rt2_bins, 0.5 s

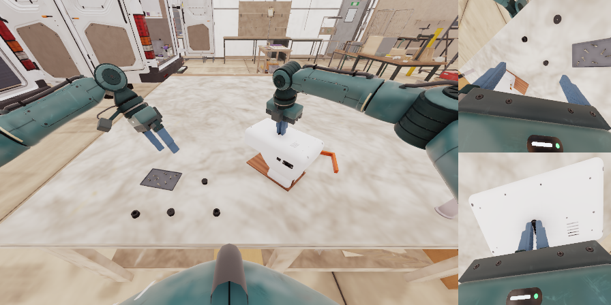R 615 -199 208, 18 -19 -97, -74 -67 -1, 8. L 481 192 232, -14 -45 -88, 61 67 -43, 110. Base. Head 0 40. Camera 115 0 520, 77 0 -64, 0 -100 0

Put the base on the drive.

0 128 128 128 128 128 128 255 137 98 139 177 113 105 0 128 128 128 128 128
